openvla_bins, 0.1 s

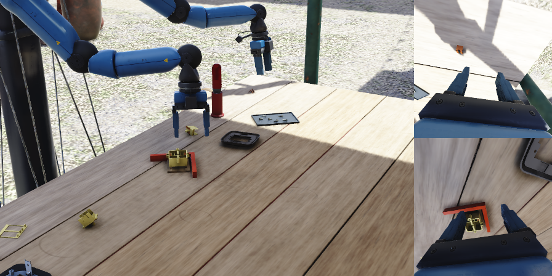R -46 -17 1727, 3 98 22, 100 -4 6, 79. L 228 -272 2311, 16 94 29, 54 -33 78, 60. Base. Camera 740, -2 -92 -39

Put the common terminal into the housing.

128 128 128 128 128 128 213 128 128 128 128 128 128 163 128 127 128
